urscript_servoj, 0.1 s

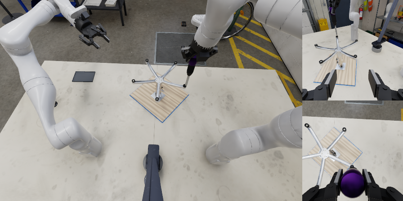R joints 13 -6 -24 100 11 69 142, 371 -150 1149, 36 0 -93, 4 -100 1, 36. L joints -37 70 -74 48 -3 115 98, 515 289 1101, -53 -76 -37, -82 57 0, 58. Camera -93 4 1570, 51 3 -86, 6 -100 0
servoj([0.2333, -0.1074, -0.4253, 1.7524, 0.1891, 1.1986, 2.4819]) # right
rq_move(147) # right
servoj([-0.6427, 1.2182, -1.2885, 0.8311, -0.0442, 2.0105, 1.7102]) # left
rq_move(80) # left

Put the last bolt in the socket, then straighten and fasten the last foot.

servoj([0.2331, -0.1075, -0.4251, 1.7659, 0.1890, 1.1840, 2.4796]) # right
rq_move(175) # right
